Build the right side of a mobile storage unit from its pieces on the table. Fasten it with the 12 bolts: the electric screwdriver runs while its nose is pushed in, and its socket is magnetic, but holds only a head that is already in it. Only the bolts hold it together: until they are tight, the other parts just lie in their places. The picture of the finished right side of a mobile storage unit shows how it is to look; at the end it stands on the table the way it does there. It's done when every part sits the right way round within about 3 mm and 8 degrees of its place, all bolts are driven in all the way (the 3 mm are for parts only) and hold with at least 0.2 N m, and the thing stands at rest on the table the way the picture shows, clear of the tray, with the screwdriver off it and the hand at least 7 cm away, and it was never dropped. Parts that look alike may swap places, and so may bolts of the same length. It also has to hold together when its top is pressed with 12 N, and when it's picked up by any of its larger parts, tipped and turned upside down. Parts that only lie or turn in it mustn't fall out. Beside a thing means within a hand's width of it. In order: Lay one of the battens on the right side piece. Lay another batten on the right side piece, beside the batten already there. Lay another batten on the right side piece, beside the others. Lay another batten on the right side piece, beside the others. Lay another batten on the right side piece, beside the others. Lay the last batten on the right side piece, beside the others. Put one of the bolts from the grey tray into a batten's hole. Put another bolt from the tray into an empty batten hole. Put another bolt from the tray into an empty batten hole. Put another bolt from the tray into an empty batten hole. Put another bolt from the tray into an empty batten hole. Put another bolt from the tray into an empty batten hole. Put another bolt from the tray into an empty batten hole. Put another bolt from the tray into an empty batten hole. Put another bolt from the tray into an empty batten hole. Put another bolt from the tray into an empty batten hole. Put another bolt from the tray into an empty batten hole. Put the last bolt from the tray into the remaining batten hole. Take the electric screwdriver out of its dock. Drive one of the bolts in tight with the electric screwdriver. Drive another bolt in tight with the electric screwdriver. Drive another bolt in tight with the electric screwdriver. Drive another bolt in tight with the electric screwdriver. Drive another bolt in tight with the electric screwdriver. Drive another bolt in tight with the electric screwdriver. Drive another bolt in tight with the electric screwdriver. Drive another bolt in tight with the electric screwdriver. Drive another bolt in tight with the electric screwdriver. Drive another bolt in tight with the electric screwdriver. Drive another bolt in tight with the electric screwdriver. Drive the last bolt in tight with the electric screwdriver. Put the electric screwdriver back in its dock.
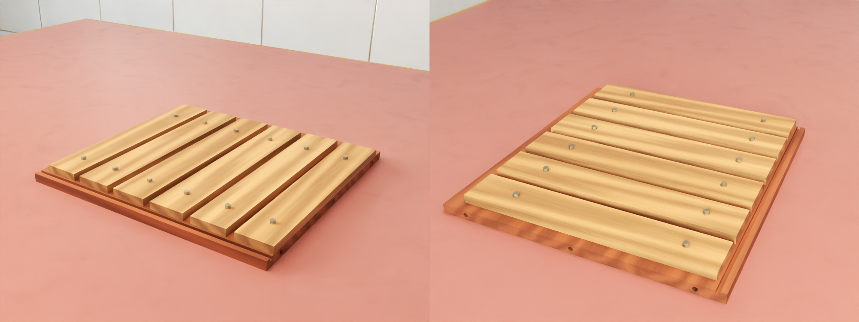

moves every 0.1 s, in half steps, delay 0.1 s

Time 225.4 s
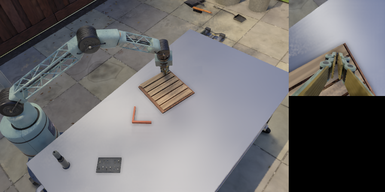C551 R504841584504595530600497497006e401707525

hold
hold
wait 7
R499504498
R499500498
R499496498
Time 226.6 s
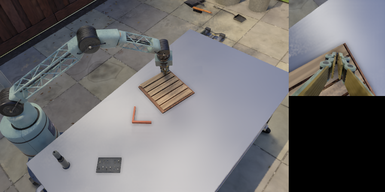C551 R504841584504595530600497497006e401707525

R500494500
hold
R501502502
hold
R500504500
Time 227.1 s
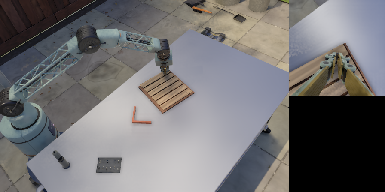C551 R504840584504595529600497497006e401707525

R500504500
R500506500
R500506500
R500504500
hold
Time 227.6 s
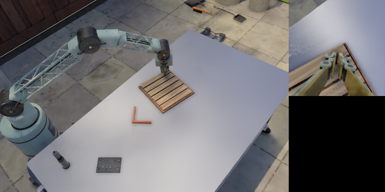C551 R504841584503595529600497497006e401708525

hold
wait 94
R500500500500500500514
R500500500500500500506
R499502498
hold
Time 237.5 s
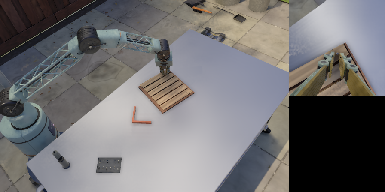C551 R504842584504595529600497497021e401708525

hold
hold
R499496498498500501500
R492484486
R482472468496500501500
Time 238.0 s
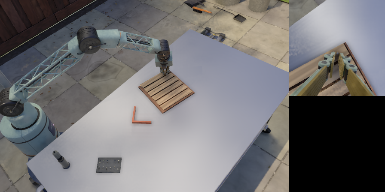C551 R504842584503596529600497497012e401708525

R466474441490500501500
R455484421484500501510
R449494409482500501500
R450496404480500504500
R448500407476500505500
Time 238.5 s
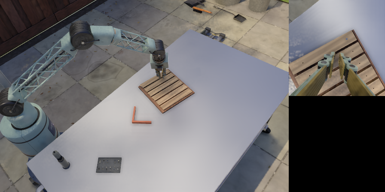C551 R495837568504598521600496497021e395694520

R444500408474500505500
R446496407472500504500
R450498406472500504500
R449498409470498504500
R450502406470500504500
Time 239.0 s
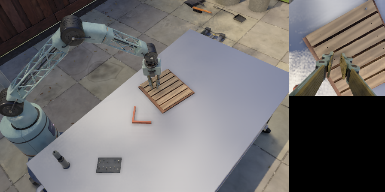C551 R482837544503600503600497497022e387683515

R451502408470500504500
R451502410470500504500
R449500410468500505500
R449502409468500505500
R450502406468500505500
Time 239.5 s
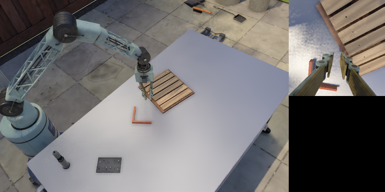C551 R469838519502598481600498498022e382676512

R450500404468502503500
R450502404468502503500
R448502405468500503500
R448500407468500503500
R447498409468502503500
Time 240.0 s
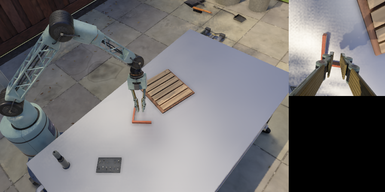C551 R456839494500591459600499498022e379672510

R449500409470502502500
R448502407470500502500
R446500405470500504500
R446500407470502502500
R448504407470502502500
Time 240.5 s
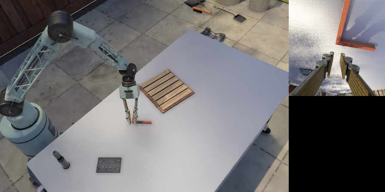C551 R442839470499579439600500498022e379671508

R449506409470502502500
R449508410472500504500
R448506413472500504500
R449504410473502501500
R449502410473502501500
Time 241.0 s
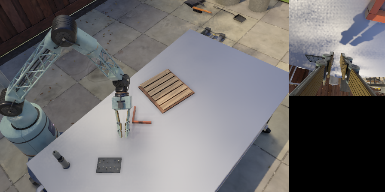C551 R429840446498564423600501498022e384676503

R449500409475500501500
R452502412476500503500
R455504417480502502500
R464510425482502501500
R468516440485500500500
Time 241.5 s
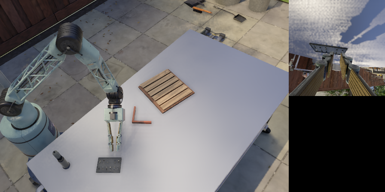C551 R417841423497549413600501497022e390682494

R475520457488500501500
R488514479
R498508492
hold
hold
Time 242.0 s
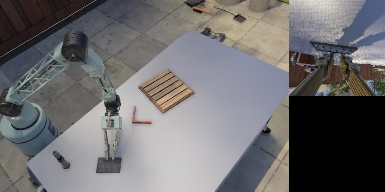C551 R411844413497542409600501497022e395688489

hold
hold
R500500500
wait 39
R499500498500500500490
R498502484
R496504466
R494506452
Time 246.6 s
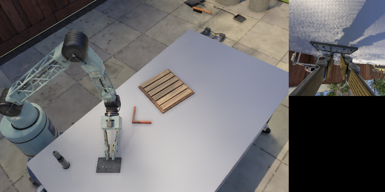C551 R411844412496542409600501497019e395689489

R496506451500498500500
R499508459
R500510471
R498510486
R496510495
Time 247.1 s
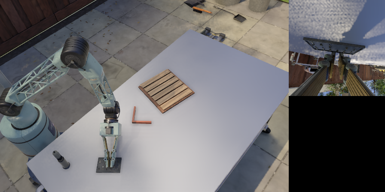C551 R411846401497542409600502497012e396690479

R498508501
R498506501
hold
hold
hold
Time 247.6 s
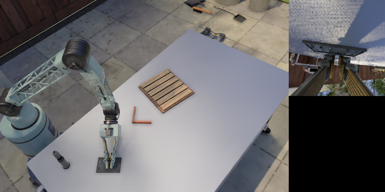C551 R410848400497542409600501497012e398692479

R500500500500500500488
hold
hold
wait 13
R501496502
R504480505
